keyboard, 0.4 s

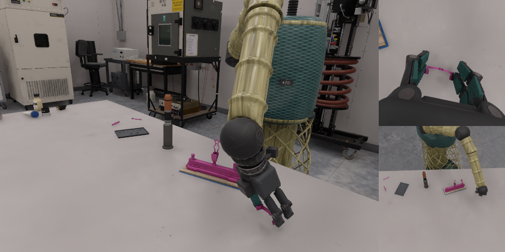R 216 381 521, 45 87 22, 43 0 -90, 66. Camera 429, 1 32 95, 100 -3 0

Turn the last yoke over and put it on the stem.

> a12 r18 w5 k4 q3 l2 x6
